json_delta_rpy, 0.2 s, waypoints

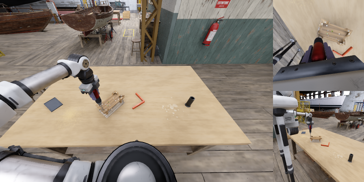R 619 250 256, 1 0 -100, 99 -15 1, 36. Base. Head 0 46. Camera 250 0 680, 69 0 -72, 0 -100 0

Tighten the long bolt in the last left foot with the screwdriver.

{"arm": {"position": {"x": 0.0, "y": 0.0, "z": -4.0}, "rotation": {"roll": -0.2, "pitch": 0.1, "yaw": 0.0}, "grip": 0.00}, "base": {"forward": 0.0, "left": 0.2, "turn_left": 0.0}}
